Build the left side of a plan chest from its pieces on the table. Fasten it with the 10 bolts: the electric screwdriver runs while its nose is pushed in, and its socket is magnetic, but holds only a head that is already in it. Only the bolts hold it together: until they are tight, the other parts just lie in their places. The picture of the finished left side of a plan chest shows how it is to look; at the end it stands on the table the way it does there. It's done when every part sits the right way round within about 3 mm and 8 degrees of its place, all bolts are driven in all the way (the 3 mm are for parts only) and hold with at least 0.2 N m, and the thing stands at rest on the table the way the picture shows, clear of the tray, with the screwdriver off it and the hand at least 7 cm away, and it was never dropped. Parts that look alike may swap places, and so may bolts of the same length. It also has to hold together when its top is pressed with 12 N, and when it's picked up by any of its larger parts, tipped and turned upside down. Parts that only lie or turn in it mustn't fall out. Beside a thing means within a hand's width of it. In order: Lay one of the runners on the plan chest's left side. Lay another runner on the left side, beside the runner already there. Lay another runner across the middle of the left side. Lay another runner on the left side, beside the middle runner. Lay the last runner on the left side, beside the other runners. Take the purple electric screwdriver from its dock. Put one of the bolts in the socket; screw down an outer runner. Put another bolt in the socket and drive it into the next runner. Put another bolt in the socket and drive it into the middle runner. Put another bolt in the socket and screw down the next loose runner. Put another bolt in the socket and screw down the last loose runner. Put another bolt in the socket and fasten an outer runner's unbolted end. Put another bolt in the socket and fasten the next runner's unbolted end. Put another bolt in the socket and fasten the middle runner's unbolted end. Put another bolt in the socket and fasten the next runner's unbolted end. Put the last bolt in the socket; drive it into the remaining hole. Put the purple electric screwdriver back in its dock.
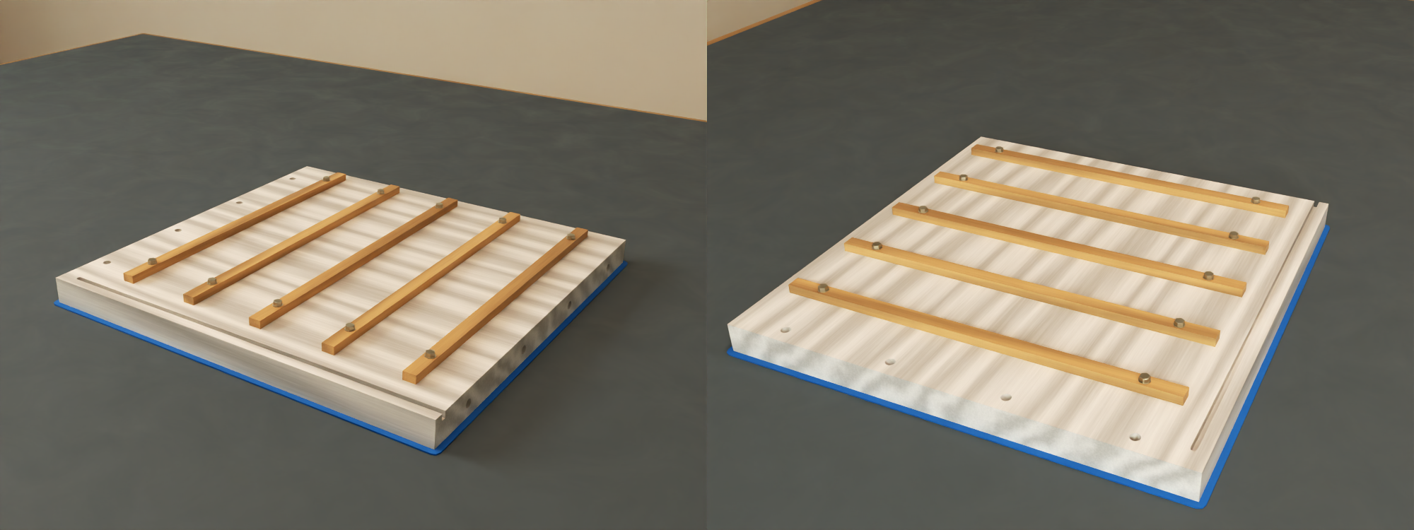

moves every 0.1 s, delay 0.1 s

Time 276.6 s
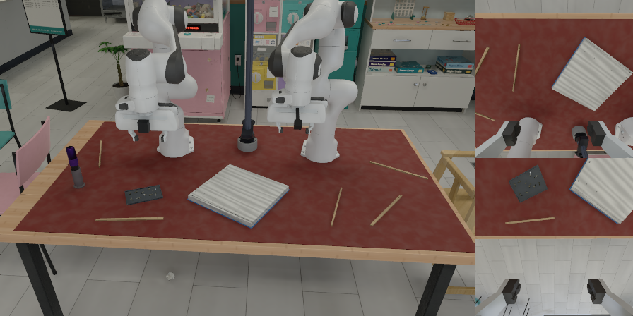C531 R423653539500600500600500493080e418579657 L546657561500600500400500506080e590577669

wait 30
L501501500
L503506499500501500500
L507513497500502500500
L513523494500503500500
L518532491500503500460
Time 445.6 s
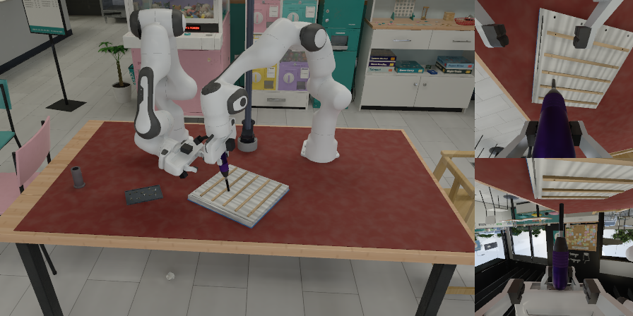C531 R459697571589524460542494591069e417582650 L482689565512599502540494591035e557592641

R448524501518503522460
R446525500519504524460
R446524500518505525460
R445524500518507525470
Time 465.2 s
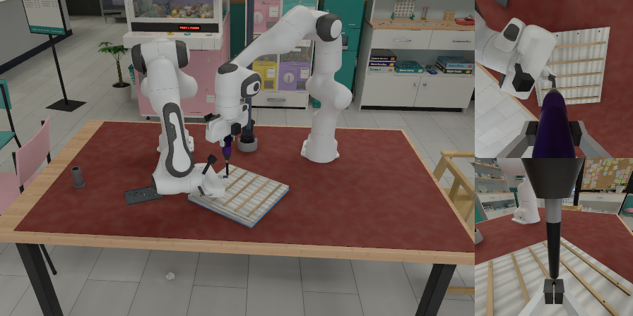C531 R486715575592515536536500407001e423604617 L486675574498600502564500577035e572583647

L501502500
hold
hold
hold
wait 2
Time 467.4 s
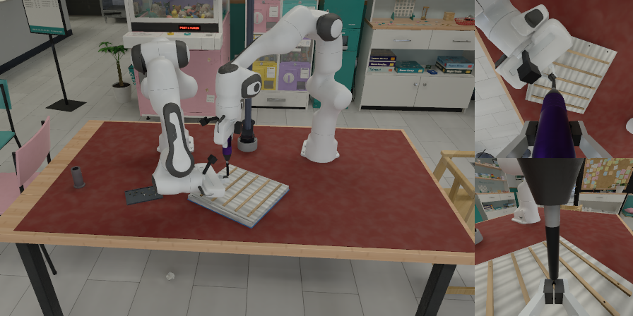C531 R486715575592516536536500407001e423604617 L486676575497600500527501596035e572583648

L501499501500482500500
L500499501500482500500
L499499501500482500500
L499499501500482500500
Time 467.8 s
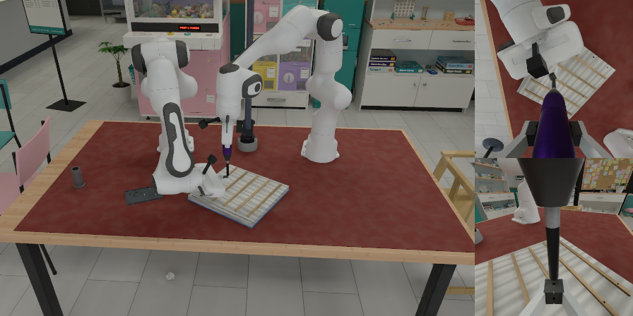C531 R486715575592515536536500407001e423604617 L486676575497600499500501600035e573582648

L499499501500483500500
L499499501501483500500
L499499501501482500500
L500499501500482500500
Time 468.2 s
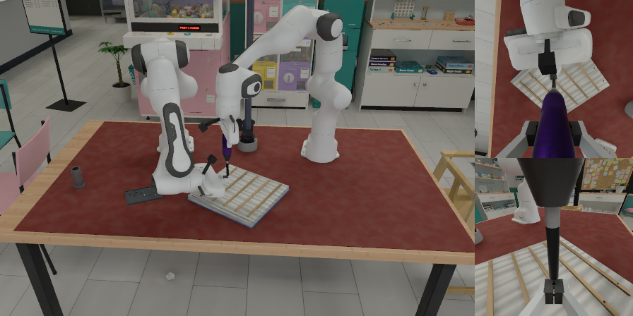C531 R486715575592515536536500407001e423604616 L486676575497600498473501596035e573582648

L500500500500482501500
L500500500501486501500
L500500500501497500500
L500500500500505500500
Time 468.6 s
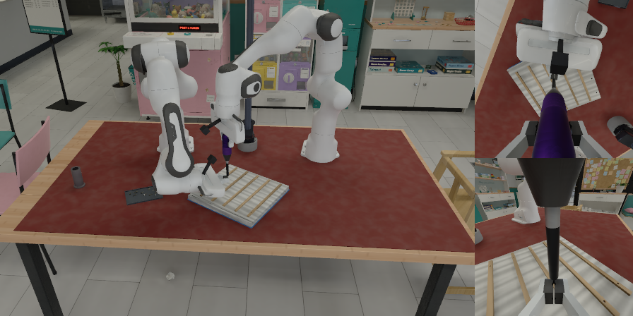C531 R486715575592515536536500407001e423604616 L486676575498600497449501586035e573582649

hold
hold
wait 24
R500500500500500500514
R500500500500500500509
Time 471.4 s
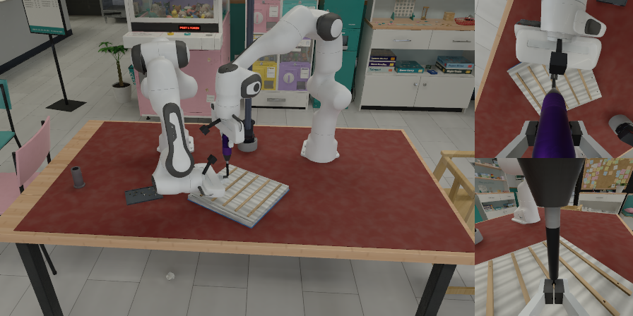C531 R486715575592515536536500407001e423604616 L486676575498600497453501588035e573582649

hold
L500500500
R499500500
R495500499
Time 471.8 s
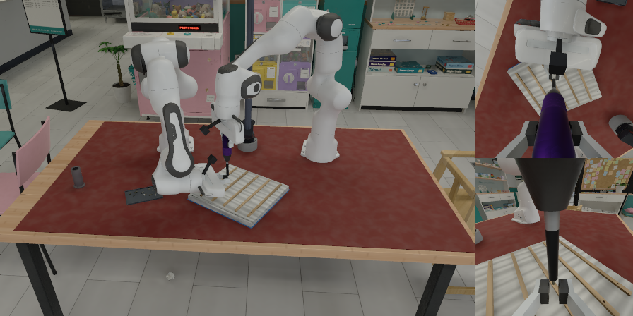C531 R486715575592515536536500407010e423604616 L486677575498600497453501588035e573582649

R489500497499500500500 L501499502
R482499495497500501500 L501501507
R477500495493499503500 L501504516500499500500
R470502496486497506500 L503507527
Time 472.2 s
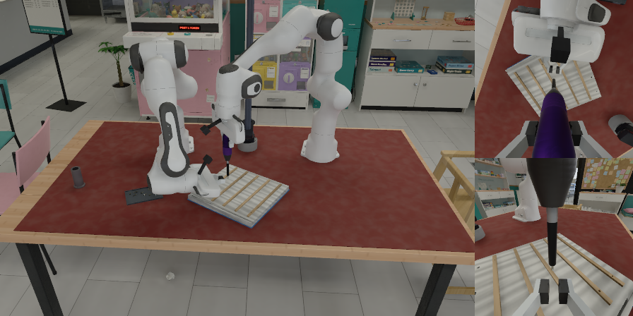C531 R480715573592518535536498407010e422604617 L487678577498600497453501588035e573582649

R465504499480495509500 L505509537500498501500
R464506502475493511500 L506511546
R463509505472491513500 L507512551501498500500
R462511506471488514500 L507511552501498500500
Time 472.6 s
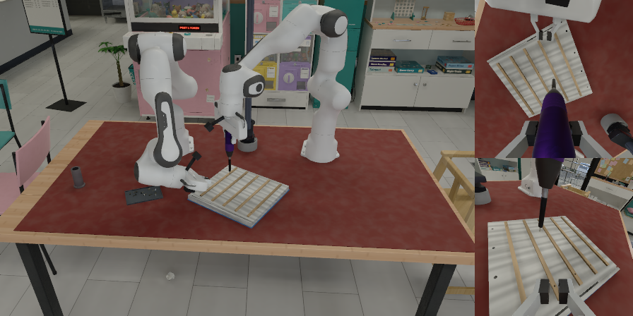C531 R466717574585540533545474415010e420598623 L489682595497600497450501587035e579580653

R461510506472486515500 L506511550
R461509506473484515500 L505514548501499500500
R461508505474483516500 L505516541501498500500e508499504
R461508505475482517500 L504516530
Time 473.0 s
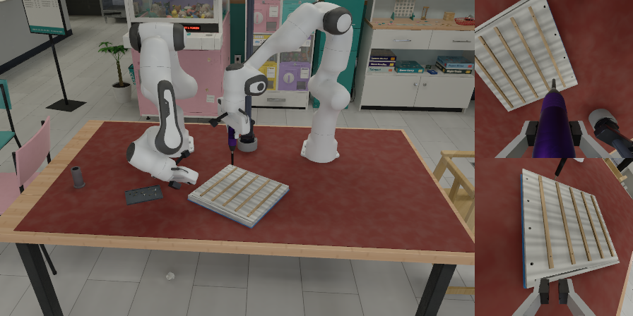C531 R448721576568569526568455442010e420591632 L491688616497600498448500585035e586578659

R461508506477480517500 L503516520
R461508506479478518500 L502514511
R462509505481477519500 L501510505
R462509505482477520500 L500504501
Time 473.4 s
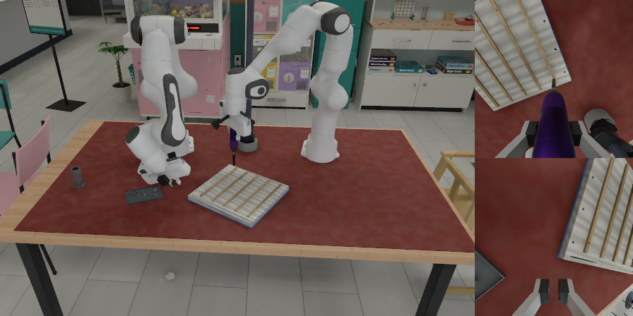C531 R432724578541590516590462481010e420586640 L492695623497600498447500585035e585578659

R462509505484477520500 L500501500
R465510505487478519500
R470513505490480517500
R477516505493485513500
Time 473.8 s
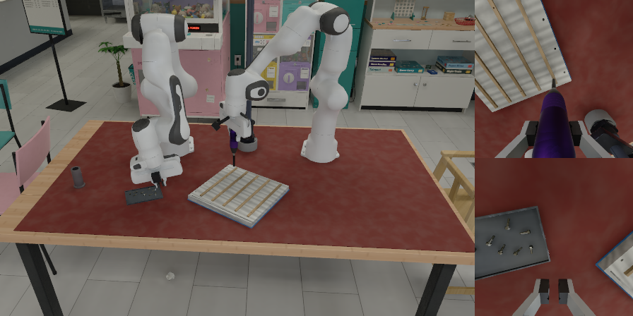C531 R416728580512599504597488519010e420585643 L492696623497600498447500585035e584578659

R485518503496490509500
R493519502498495505500
R498516501
R500511500500500501500
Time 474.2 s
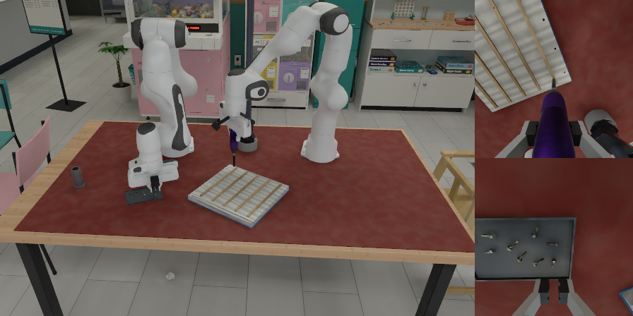C531 R410735581500600500595500532010e421588636 L492696623497600498447500585035e584578659

R500507499
hold
hold
hold
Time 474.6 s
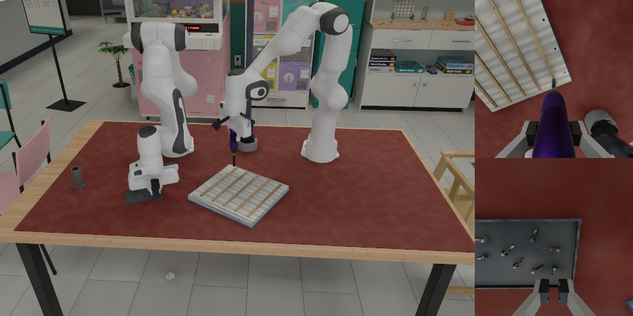C531 R410738581500600500595500532010e421590633 L492696623497600498447500585035e584578659

hold
hold
hold
hold
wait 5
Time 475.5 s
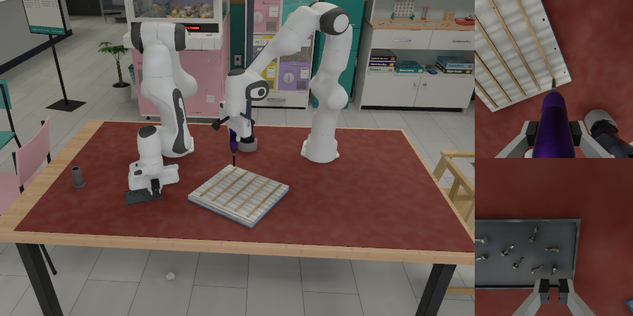C531 R410738581500600500595500532010e421590633 L492696623497600498447500585035e584578659

hold
hold
hold
hold
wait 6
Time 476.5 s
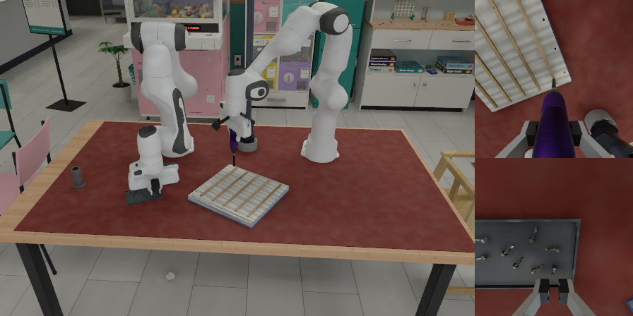C531 R410738581500600500595500532010e421590633 L492696623497600498447500585035e584578659

hold
hold
hold
hold
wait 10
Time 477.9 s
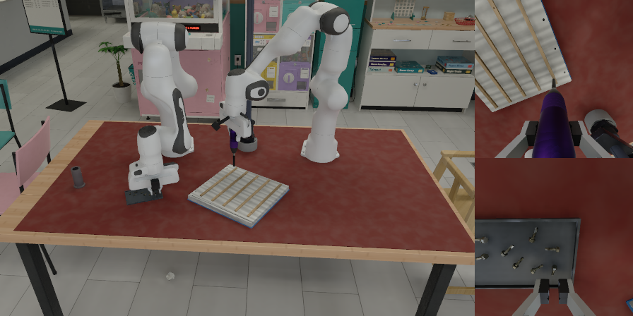C531 R410738581500600500595500532010e421590633 L492696623497600498447500585035e584578659

R500502500 L499499500
R500504500500501500500 L499500499
R500506501500502500500
R500506500 L501501499
R500504500500501500500 L500502500
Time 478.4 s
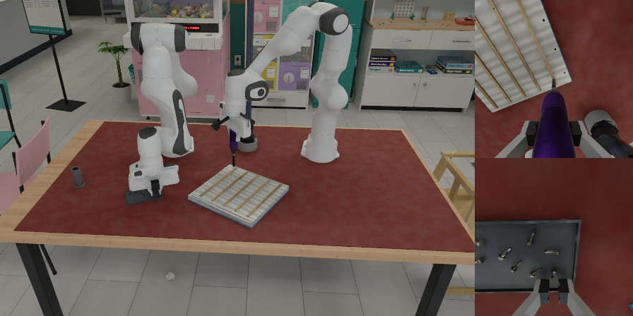C531 R410739581500600500595500530010e421591631 L492696623497600498447500585035e584578659

R500503500 L500503500
L500502500
hold
hold
